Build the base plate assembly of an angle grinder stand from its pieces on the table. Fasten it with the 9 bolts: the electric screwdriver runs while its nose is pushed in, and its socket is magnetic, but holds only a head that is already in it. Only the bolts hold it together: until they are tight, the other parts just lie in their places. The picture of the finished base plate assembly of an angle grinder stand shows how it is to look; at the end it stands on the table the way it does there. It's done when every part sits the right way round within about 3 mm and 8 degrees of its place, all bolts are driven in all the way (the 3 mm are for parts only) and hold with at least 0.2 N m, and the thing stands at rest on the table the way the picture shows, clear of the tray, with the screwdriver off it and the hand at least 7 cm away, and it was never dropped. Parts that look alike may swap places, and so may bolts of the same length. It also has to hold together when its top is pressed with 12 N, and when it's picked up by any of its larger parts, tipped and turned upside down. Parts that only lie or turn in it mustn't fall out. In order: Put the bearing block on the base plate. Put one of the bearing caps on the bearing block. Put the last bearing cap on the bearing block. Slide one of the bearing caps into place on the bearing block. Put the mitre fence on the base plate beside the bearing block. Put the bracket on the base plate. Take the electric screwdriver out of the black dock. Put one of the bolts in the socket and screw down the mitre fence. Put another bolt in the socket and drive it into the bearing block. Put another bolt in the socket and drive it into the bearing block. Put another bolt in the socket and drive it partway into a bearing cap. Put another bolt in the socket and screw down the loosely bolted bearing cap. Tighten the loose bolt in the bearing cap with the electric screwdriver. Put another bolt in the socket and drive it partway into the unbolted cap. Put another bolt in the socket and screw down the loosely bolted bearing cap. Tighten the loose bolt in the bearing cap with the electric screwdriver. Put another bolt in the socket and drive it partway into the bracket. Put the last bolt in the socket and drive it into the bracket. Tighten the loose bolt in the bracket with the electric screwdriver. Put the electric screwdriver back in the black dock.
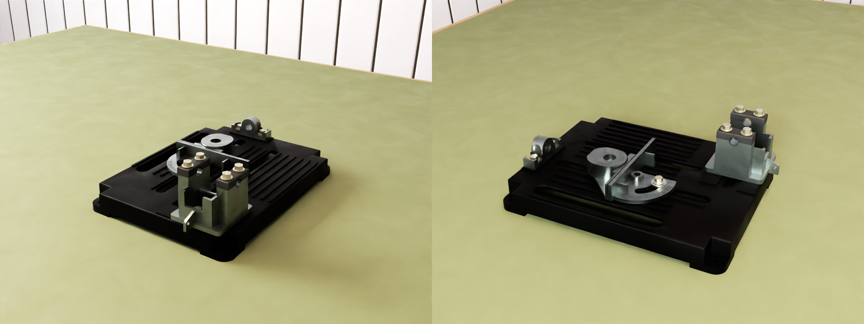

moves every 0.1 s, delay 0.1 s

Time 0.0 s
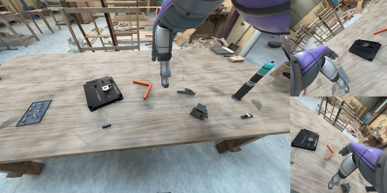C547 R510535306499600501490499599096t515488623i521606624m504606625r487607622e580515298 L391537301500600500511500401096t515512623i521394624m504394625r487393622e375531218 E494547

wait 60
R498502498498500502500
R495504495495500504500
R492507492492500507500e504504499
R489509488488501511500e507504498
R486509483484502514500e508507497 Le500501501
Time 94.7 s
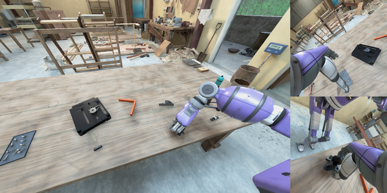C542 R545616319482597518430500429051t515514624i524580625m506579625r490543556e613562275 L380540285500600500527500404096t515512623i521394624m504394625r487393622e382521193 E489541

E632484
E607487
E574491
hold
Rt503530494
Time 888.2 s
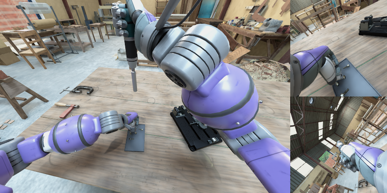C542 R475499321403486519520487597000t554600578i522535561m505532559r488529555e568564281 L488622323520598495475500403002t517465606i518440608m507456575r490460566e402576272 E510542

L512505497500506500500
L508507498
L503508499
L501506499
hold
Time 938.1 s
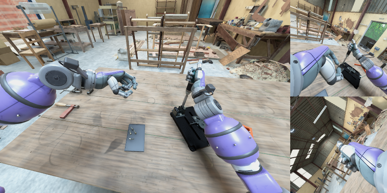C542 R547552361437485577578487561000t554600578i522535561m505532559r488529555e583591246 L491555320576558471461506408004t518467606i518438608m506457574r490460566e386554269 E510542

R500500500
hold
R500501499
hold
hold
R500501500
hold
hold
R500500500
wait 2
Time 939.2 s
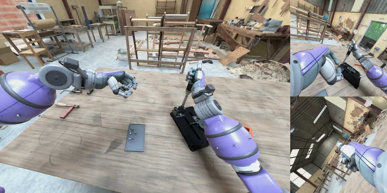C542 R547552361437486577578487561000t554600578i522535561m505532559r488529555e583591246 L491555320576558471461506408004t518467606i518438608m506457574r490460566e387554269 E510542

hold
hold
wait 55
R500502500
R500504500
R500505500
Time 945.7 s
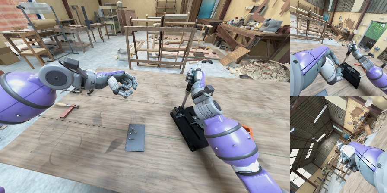C542 R547554357437486577578487561000t554600578i522535561m505532559r489529555e583592242 L491556316577558471461506408004t518467606i518438608m506457574r490460566e387555266 E510542

hold
R500504501
R500505501
hold
hold
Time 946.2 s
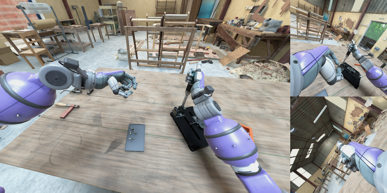C542 R547554357437486577578486561000t554600578i522535561m505532559r489529555e582592242 L491556316577558471461506408004t518467606i518438608m506457574r490460566e387555266 E510542

R501505500
hold
hold
hold
R500505501
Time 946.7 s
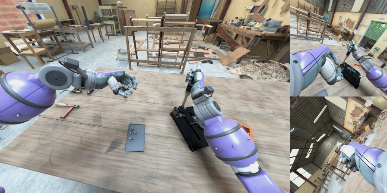C542 R547555357437486577578486561000t554600578i522535561m505532559r489529555e582592242 L491556316577558471461506408004t518467606i518438608m506457574r490460566e387555266 E510542

hold
R501505500
R501505500
hold
hold
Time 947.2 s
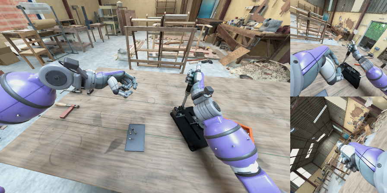C542 R547555357437487577578486561000t554600578i522535561m505532559r489529555e582593241 L491556316577558471461506408004t518467606i518438608m506457574r490460566e387555266 E510542

R501505501
hold
R501505500
hold
R501505500
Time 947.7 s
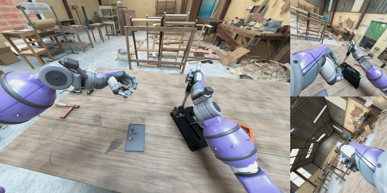C542 R547555357437486577578486561000t554600578i522535561m505532559r489529555e582593241 L491556316577558471461506408004t518467606i518438608m506457574r490460566e387555266 E510542

hold
R500506501
hold
hold
hold
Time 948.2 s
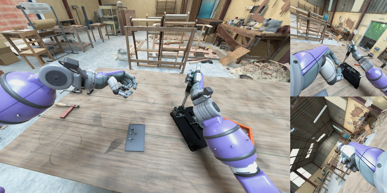C542 R546556357437486577578486561000t554600578i522535561m505532559r489529555e582593241 L491556316577558471461506408004t518467606i518438608m506457574r490460566e387555266 E510542

R501505500
hold
hold
hold
Rr500503496
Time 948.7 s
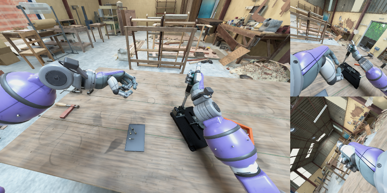C542 R547556357437487576577486562000t554600578i522535561m505532559r489529555e582593241 L491556316577558471461506408004t518467606i518438608m506457574r490460566e387555266 E510542

hold
hold
Re411535494
R501506501
hold
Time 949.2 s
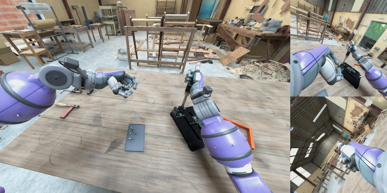C542 R546556358437488576577487562000t554600578i522535561m505532559r489529555e577595241 L491556317576558471461506408004t518467606i518438608m506457574r490460566e386555266 E510542

R504506498
hold
R501502501
R500497501
R500493501
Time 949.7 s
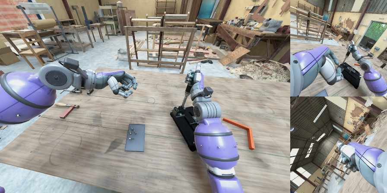C542 R546556357437487577578487562000t554600578i522535561m505532559r489529555e560601240 L491556317576558471461506408004t518467606i518438608m506457574r490460566e386555266 E510542

R501491500
R501487498
R500488495
R501493492
R503498489
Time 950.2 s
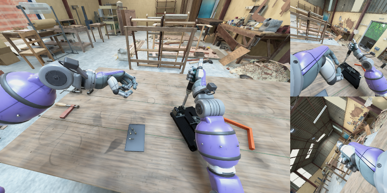C542 R547551356437486577578487561000t554600578i522535561m505532559r489529555e559601242 L491556316576558471461506408004t518467606i518438608m506457574r490460566e386555266 E510542

R503501489
R502502492
R501503496
hold
hold
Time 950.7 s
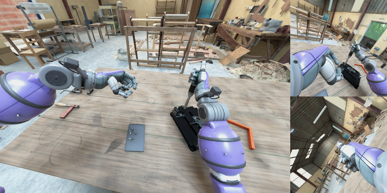C542 R548552352437486577578487561000t554600578i522535561m505532559r489529555e560602238 L491556316576558471461506408004t518467606i518438608m506457574r490460566e386555266 E510542

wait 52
R500499500
R500499501
hold
R500501500
R500502500
R500502500
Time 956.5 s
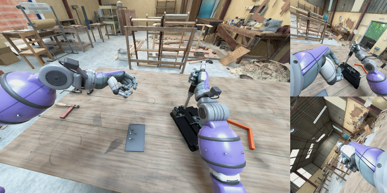C542 R548552352437486577578487561000t554600578i522535561m505532559r489529555e560602238 L491556316576558471461506408004t518467606i518438608m506457574r490460566e386555266 E510542

R500502500
R501503500
R501503500
R500503500
R499503500
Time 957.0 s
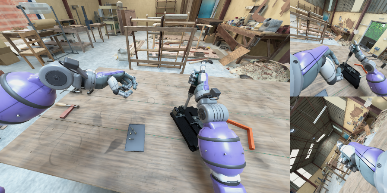C542 R548553352437486577578487561000t554600578i522535561m505532559r489529555e561602237 L491556316576558471461506408004t518467606i518438608m506457574r490460566e386555266 E510542

R500504500
R500504500
R500505500
hold
R500505501
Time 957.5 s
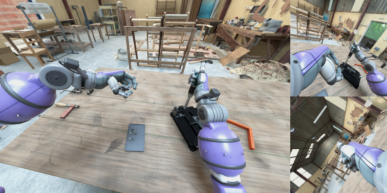C542 R548554352437486577578487561000t554600578i522535561m505532559r489529555e561603237 L491556316576558471461506408004t518467606i518438608m506457574r490460566e387555266 E510542

hold
R500502500
R500503500
hold
R500504500
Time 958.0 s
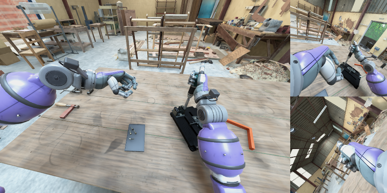C542 R548555353437486577578487561000t554600578i522535561m505532559r489529555e561603237 L491556316576558471461506408004t518467606i518438608m506457574r490460566e387555266 E510542

hold
R500504500
hold
R500505501
hold
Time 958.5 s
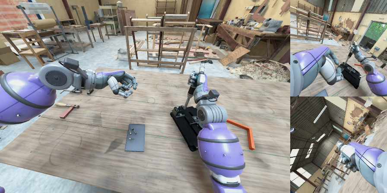C542 R548555352437486577578487561000t554600578i522535561m505532559r489529555e561603237 L491556316577558471461506408004t518467606i518438608m506457574r490460566e387555266 E510542

R501505501
R501505500
hold
R500505500
hold
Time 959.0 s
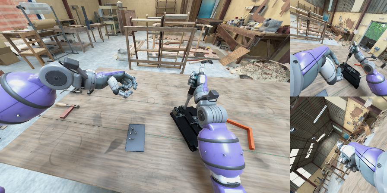C542 R548555352437487577578487561000t554600578i522535561m505532559r489529555e561603236 L491556316577558471461506408004t518467606i518438608m506457574r490460566e387555266 E510542

hold
hold
hold
hold
hold
